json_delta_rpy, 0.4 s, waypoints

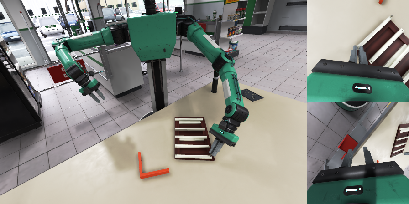R 483 -357 189, 0 41 -91, 0 91 41, 33. L 817 224 44, 33 -50 -80, -86 -51 -3, 6. Base. Camera 1260 6 643, -84 -5 -55, 1 99 -11

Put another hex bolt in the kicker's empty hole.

{"right": {"position": {"x": 0.0, "y": -0.1, "z": -0.1}}, "left": {"position": {"x": -0.4, "y": -0.3, "z": -2.9}, "grip": 0.05}}
